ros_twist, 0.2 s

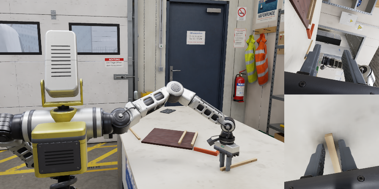R 22 -712 776, 0 0 -100, 97 26 0, 26. L 340 -281 898, 0 -100 0, 1 0 100, 40. Base. Camera -881 -129 1301, 96 -20 -17, -20 -98 0

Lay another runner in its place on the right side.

right_twist: {linear: {x: 0.004, y: -0.008, z: -0.001}, angular: {x: 0.00, y: 0.00, z: 0.00}}
right_gripper: {position: 0.026}
left_twist: {linear: {x: 0.000, y: 0.000, z: 0.000}, angular: {x: 0.00, y: 0.00, z: 0.00}}
left_gripper: {position: 0.040}
cmd_vel: {linear: {x: 0.000, y: 0.000}, angular: {z: 0.00}}
